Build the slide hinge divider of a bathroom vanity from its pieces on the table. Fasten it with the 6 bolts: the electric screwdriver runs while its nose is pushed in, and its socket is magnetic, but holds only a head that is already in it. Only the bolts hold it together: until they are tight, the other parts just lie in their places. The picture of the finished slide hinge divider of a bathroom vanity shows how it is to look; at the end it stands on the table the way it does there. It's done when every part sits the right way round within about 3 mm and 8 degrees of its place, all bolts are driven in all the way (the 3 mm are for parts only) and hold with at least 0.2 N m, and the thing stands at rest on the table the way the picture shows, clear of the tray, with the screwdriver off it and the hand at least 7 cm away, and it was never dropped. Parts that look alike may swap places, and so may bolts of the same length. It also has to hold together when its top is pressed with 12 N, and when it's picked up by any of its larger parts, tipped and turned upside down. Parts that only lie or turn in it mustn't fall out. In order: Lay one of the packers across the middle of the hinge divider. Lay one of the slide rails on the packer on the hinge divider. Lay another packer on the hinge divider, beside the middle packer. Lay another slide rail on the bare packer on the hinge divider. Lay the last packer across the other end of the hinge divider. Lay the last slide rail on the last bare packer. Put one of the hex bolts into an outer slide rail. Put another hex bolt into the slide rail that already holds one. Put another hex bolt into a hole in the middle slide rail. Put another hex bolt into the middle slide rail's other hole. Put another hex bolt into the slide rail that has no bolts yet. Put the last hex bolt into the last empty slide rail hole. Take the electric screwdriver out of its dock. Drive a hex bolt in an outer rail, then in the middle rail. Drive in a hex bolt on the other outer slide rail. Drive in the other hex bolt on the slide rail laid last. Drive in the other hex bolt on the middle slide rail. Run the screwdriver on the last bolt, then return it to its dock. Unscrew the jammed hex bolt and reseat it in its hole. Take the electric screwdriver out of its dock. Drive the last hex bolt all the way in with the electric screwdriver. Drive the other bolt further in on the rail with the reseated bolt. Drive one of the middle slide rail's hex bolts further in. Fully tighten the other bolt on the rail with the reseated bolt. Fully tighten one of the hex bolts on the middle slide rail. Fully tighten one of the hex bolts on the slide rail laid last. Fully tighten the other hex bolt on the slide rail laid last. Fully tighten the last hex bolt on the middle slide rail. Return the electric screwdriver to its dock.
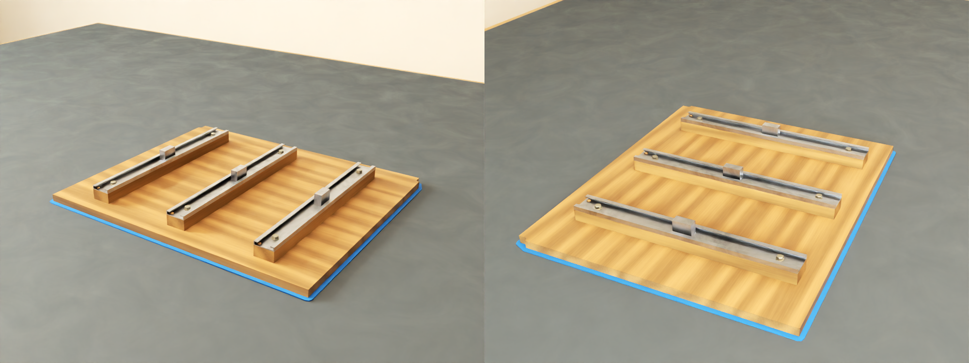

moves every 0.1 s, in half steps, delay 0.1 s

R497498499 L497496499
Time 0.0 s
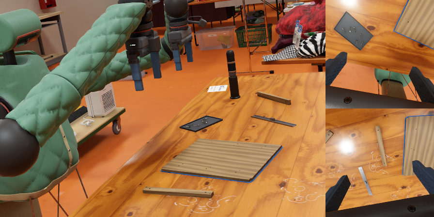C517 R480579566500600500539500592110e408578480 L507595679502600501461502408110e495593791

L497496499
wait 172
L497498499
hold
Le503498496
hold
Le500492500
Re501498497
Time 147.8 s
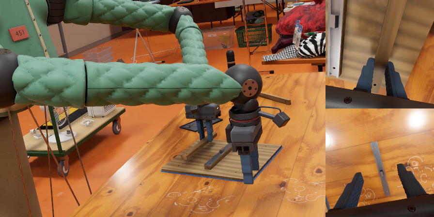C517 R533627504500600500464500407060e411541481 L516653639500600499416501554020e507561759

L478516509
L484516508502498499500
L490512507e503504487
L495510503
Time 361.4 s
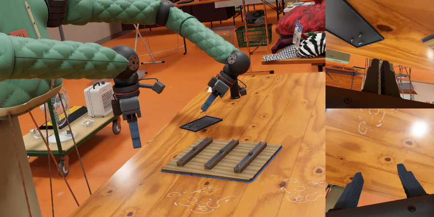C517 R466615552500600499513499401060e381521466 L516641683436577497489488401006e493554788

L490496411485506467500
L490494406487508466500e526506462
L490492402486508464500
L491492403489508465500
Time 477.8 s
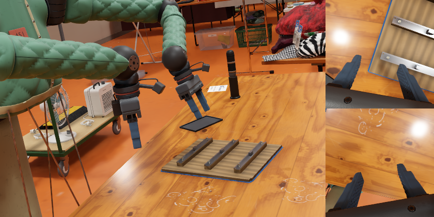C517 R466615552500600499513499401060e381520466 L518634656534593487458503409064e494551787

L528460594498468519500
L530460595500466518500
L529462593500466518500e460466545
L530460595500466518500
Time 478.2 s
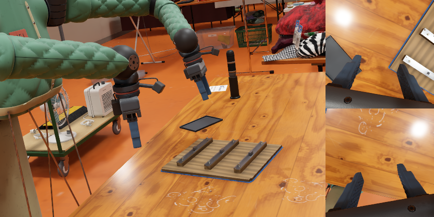C517 R466614552500600499513499401060e381521466 L524625676523597492481497402064e484542801

L528462594502466517500
L528464594504466516500
L528458594504466516500
L528458598505468515500
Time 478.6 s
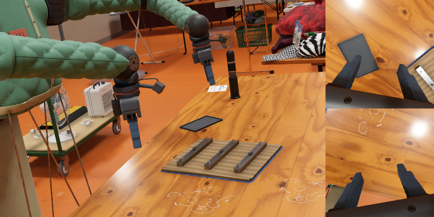C517 R466614552500600499513499401060e381520466 L532617699510599498510497401064e471534814

L530456599506470512500
L529458597505480509500
L529458593503490505500
L533458595
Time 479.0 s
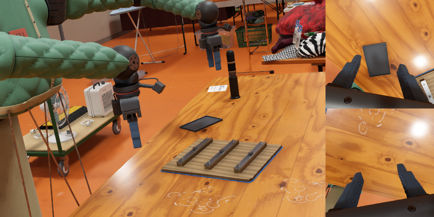C517 R466614552500600499513499401060e381520466 L538609717502600502527501404064e464531819

L536460592
L531462592
L530462595
L531466596
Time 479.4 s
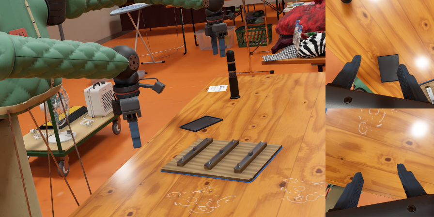C517 R466614552500600499513499401060e381520466 L546600741501600502529502404064e453526827

L532476598
L533486600
L532492598
L527496585
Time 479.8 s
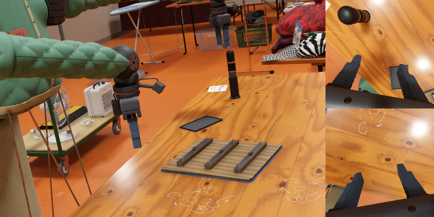C517 R466614552500600499513499401060e381520466 L553597759501600502529502404064e448524829

L523496571
L515496551
L510496533
L505496518
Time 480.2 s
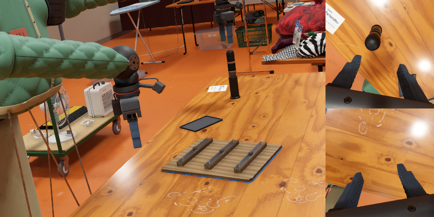C517 R466614552500600499513499401060e381520466 L558597775500600502529502404064e445523830

L504494512
L503494510
L502496508
hold
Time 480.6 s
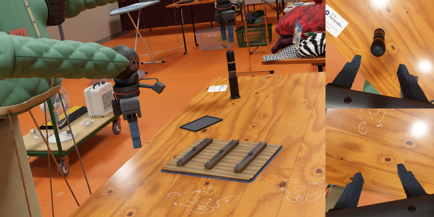C517 R466614552500600499513499401060e381520466 L560596779501600503529502404064e445523830

hold
hold
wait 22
L497498499500500500492
L498512501
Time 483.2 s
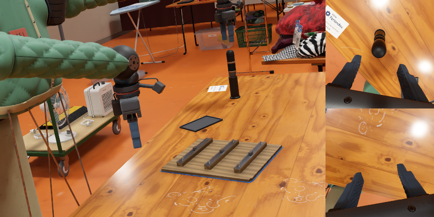C517 R466614552500600499513499401060e381520466 L560596779501600503529502404064e445523830

L498532501
L499554503
L498570505
L498580505
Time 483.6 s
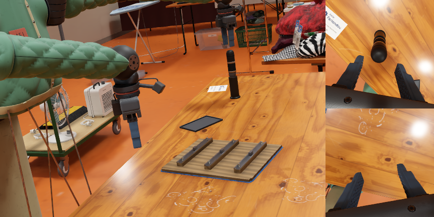C517 R466614552500600499513499401060e381520466 L560606780501600503529502404056e447525830

L497582504
L498570501
L499558498
L498540496
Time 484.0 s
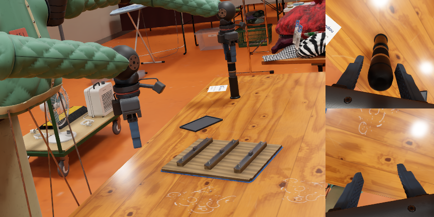C517 R466614552500600499513499401060e381520466 L560623781500600503529502404056e450527828

L497526499
L496512500
hold
hold
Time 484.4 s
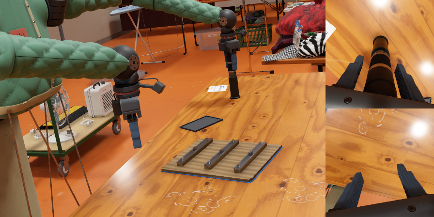C517 R466614552500600499513499401060e381520466 L560628780501600503529502404056e451528827

L499498498499500498460
L499498498499500498460
L497498499500500500460
L497498499500500500490
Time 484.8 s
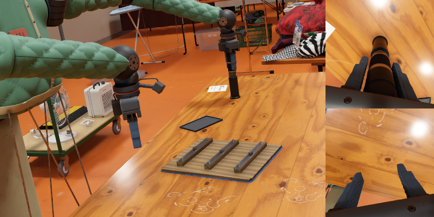C517 R466614552500600499513499401060e381520466 L560628780501600502529502404035e451528827

L497498499500500500490
L497498499500500500490
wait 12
L496492502
L496472502
L496446502
L496412500
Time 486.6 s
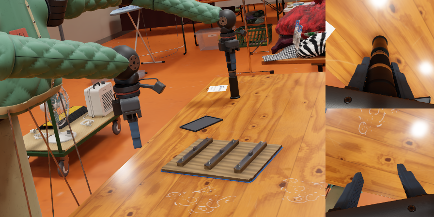C517 R466614552499600499513499401060e381520466 L560626781501600502529501404035e449527828

L495392496
L497384495
L495390489
L487406471
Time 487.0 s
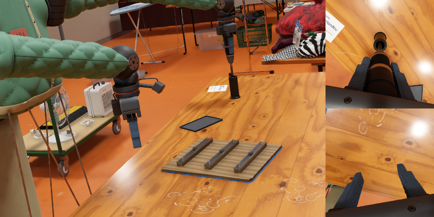C517 R466614552500600499513499401060e381520466 L560604780501600502529502404035e445523830

L480430447
L469464422
L463492405
L459502397
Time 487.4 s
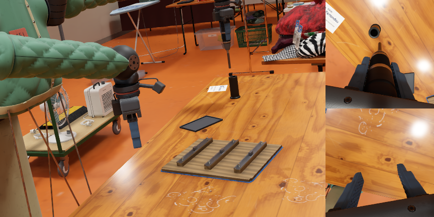C517 R466614552500600499513499401060e381520466 L556593770501600502529502404035e445523830

L458502396
L459502402
L458502400500500500500
L457502398
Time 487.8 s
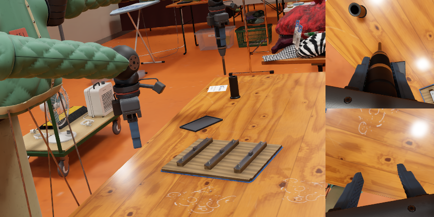C517 R466614552500600499513499401060e381520466 L548595748501600502529502404035e450525828

L459504397e553518471
L458506396
L459504393
L460504399e562524459
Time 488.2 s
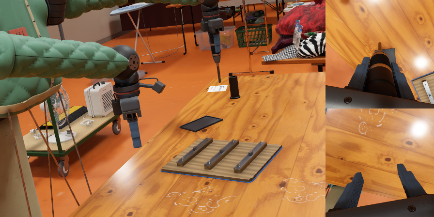C517 R466614552500600499513499401060e381520466 L539597724502600503529502404035e461530821

L463502400
L460500395
L457504394
L454508397
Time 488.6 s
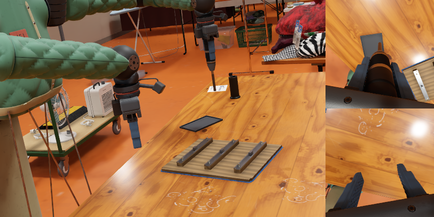C517 R466614552500600499513499401060e381521466 L532599705502600503529502404035e470533815

L456504401
L459502402
L457502398
L456502397e570528417
